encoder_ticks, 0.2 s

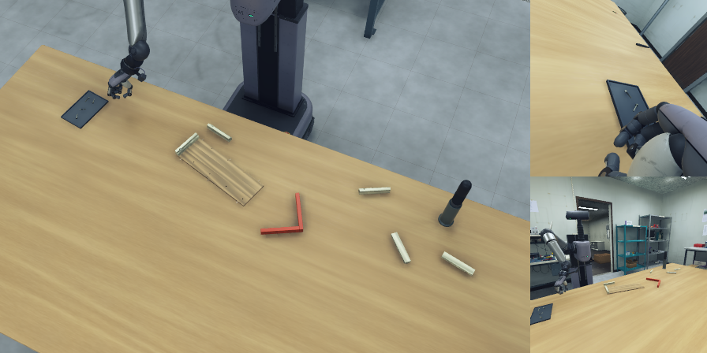R joints 133 34 11 106 65 41 -44, 544 -287 52, 17 12 -98, 58 -81 0, 3, tips 14 28 90, 15 51 91, 5 37 61, -8 34 56. Torso joints 684. Base. Camera 1472 723 1552, -48 -23 -85, -42 91 -1
3563,2430,2173,3249,2785,2516,1546,3,14,28,90,15,51,91,5,37,61,-8,34,56,684,0,0,2048

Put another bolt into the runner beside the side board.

3540,2488,2140,3168,2801,2503,1539,3,14,28,90,16,52,92,5,37,62,-8,34,56,685,0,0,2048
